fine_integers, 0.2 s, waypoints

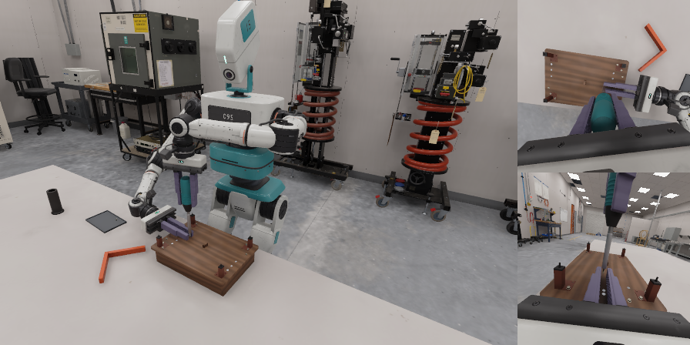R 456 34 78, 3 99 -11, 100 -3 1, 13. L 454 43 214, 0 0 -100, 26 -97 0, 37. Base. Camera 1070 628 687, -81 -42 -40, -48 88 4
45552,3354,7759,-13054,-12789,-11813,1323,45410,4347,21410,31140,4068,21,3695,0,0,0

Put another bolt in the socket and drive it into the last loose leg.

45341,3146,6493,-13315,-13014,-11600,1296,45460,4309,21612,31125,4063,27,0,-5,-8,-5
